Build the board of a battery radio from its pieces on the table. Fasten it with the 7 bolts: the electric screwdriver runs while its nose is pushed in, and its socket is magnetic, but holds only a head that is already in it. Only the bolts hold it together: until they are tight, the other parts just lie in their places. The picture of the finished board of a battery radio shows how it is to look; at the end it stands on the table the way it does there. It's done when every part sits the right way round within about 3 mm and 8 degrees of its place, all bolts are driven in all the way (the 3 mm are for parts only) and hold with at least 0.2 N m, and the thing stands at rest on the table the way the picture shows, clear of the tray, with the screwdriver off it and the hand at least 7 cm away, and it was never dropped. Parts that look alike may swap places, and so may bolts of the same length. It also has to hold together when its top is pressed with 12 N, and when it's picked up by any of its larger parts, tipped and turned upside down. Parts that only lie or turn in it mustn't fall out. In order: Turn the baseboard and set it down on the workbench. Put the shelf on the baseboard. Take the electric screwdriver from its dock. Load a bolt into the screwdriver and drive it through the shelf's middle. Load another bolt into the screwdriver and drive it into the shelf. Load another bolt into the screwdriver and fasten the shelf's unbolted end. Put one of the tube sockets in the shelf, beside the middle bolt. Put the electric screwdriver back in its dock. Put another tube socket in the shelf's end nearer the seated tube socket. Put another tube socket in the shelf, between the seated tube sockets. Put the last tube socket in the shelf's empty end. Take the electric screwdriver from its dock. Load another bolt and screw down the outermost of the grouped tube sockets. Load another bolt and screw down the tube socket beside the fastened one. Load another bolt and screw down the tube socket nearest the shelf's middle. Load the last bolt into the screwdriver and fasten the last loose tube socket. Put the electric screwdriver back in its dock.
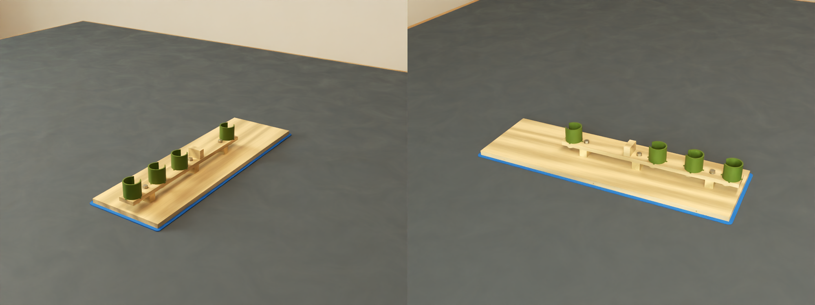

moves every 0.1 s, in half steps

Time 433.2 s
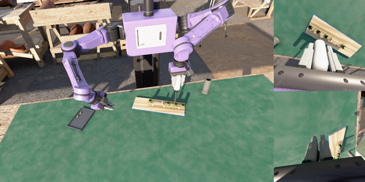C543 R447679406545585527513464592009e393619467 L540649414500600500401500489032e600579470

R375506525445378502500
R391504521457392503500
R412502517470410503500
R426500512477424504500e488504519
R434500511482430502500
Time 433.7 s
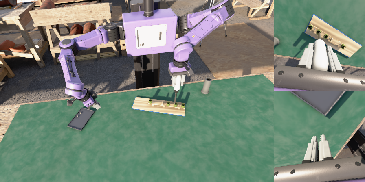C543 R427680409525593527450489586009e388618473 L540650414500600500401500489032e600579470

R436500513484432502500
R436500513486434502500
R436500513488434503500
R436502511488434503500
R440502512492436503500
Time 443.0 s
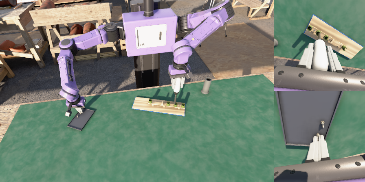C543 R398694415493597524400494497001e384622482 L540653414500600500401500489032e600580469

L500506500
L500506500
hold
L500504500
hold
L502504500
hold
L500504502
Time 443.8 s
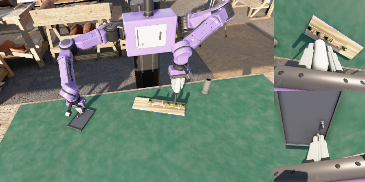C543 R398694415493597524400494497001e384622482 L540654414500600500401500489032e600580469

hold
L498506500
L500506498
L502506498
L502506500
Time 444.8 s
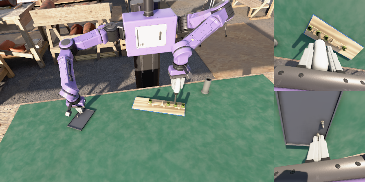C543 R398694415493597524400494497001e384622482 L540654414500600500401500489032e600580469

hold
L502506500
hold
L500508502
hold
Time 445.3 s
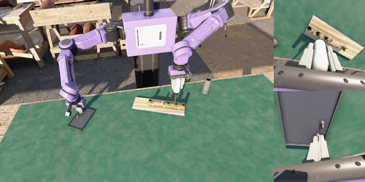C543 R398694415493597524400494497001e384622482 L540654414500600500401500489032e600581469

L500508500
hold
hold
hold
hold
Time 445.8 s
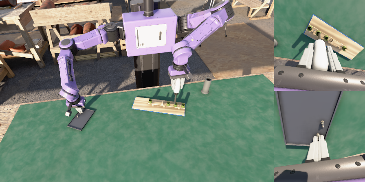C543 R398694415493597524400494497001e384622482 L540654414500600500401500489032e600581468

L500508500
hold
hold
hold
L500508498
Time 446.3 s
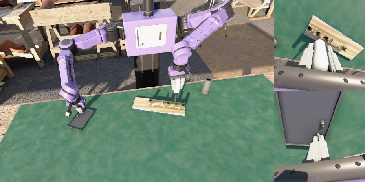C543 R398694415493597524400494497001e384622482 L540655414501600500401501489032e599581468

hold
L500508500
L500508500
hold
L500508500
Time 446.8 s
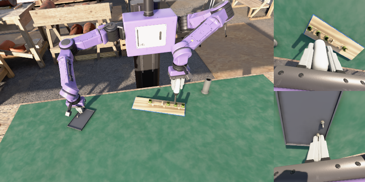C543 R398694415493597524400494497001e384622482 L540655414501600500401501489032e599581468

hold
hold
L500508500
hold
L500508500
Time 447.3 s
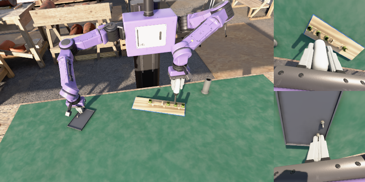C543 R398694415493597524400494497001e384622482 L540655414501600500401501489032e599581468

hold
L500508500
hold
hold
hold
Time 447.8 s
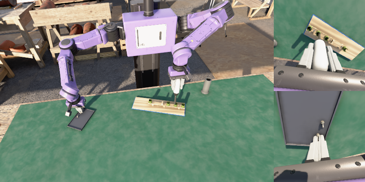C543 R398694415493597524400494497001e384622482 L540655414501600500401501489032e599581468

hold
hold
L500508500
hold
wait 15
R500496500 L500504500
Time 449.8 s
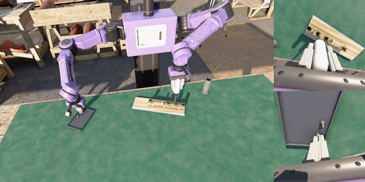C543 R398694415493597524400494497001e384622482 L540655414501600500401501489032e599581468

R500490500 L502502498500500502500
R500478500 L510500497501500508500
R502468498500502500500 L521500494504500517500
R508456497500508500500 L535502492507500529500
R519450496500518500500 L545504489508500537500
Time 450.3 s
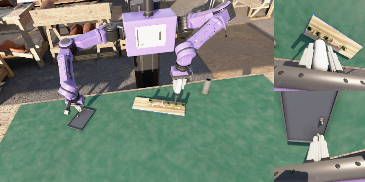C543 R398690415494597524400494498001e383621482 L542655413494600502401494489032e604583469

R537452494500536500500 L551508489510500541500
R557458492500556500500 L551510489510500541500
R582472487502582498500 L549512489510500539500
R604482483506604499500 L545508489508500537500
R621492481510620499500e520502462 L537494492507500527500
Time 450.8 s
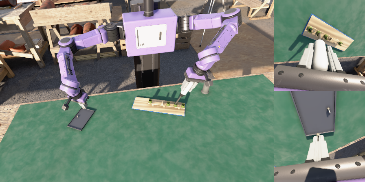C543 R410682413504597525407494538001e385619479 L552657411466594509406467487032e617593474

R629494480516628500500 L527474493504500517500
R633496480522632500500 L511454493501500506500
R633496478528632499500 L499442492500498498500
R635496478534632500500e529502459 L482436484499494488500
R635496476540630500500 L466432476500490480500
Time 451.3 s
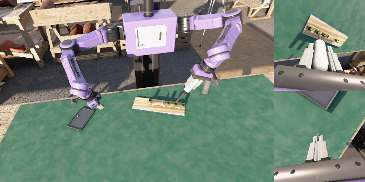C543 R436681409527593526470482594001e390619471 L555649409461592510408463486032e618592475

R635496478546628499500 L443426466499484472500
R635496478552626500500 L422420457498480466500
R635496478559624498500e537504460 L409420452494476461500e370438456
R637494478564620499500 L403424451492476461500
R635494478568616499500 L408438456492478463500
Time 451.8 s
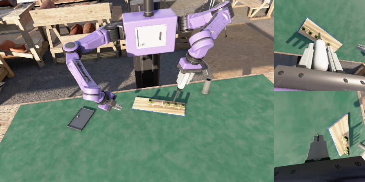C543 R460680405547585526542453578001e397619463 L543636402480598506405482476032e597580467

R635494478575614498500e544506461 L419454463493480467500
R635492478579610498500 L439476471493484475500e393492483
R631494478583604497500 L456494479494488483500
R615494480575588498500 L475510487495494489500
R596494482565570497500 L491514493
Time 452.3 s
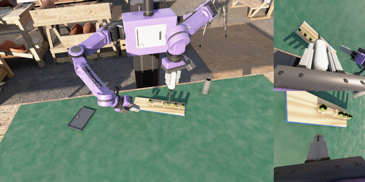C543 R487679401566571524573432498001e406621454 L528629395498600500406499465032e576578464

R578494486555556498500 L498516498
R570496489551550497500 L500514502
R566494489549546497500 L500512502
R566496489551546497500 L500508502
R566496489551544497500 L500506500
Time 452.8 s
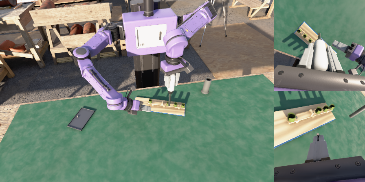C543 R504678398577560522560444443001e414621450 L528633395500600499407500464032e576579463

R566496489551542495500 L502504500
R562496488549538495500
R557496490549534495500 L500500502
R553496490547532497500
R553496492547532497500
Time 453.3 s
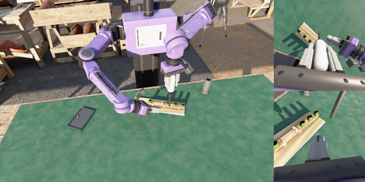C543 R516677395584550521540468414001e421622446 L528633395500600499407500464032e576579463

R555496492549532497500
R557496490549532495500
R549496491543526497500
R535498492530518497500
R521498496518510498500
